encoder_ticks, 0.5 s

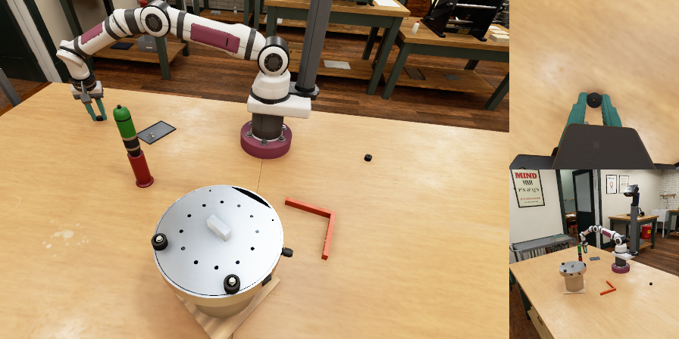R joints 86 71 47 -32 65 58, -7 -592 22, -20 -15 -97, -45 89 -5, 21. Camera 715 33 552, -72 -6 -69, -13 99 5
3024,2853,2582,1679,2783,2707,21

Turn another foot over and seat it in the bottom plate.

3086,2812,2637,1944,2841,2510,0
